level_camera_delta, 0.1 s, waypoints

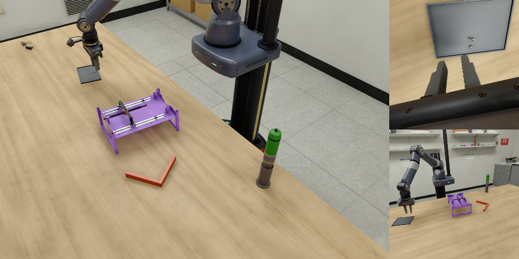R -456 778 1299, -5 99 11, -57 -12 81, 25. Base. Camera 842, 1 67 74, 100 -1 0

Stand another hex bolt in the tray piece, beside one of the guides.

R487516521493516498500 B500500500
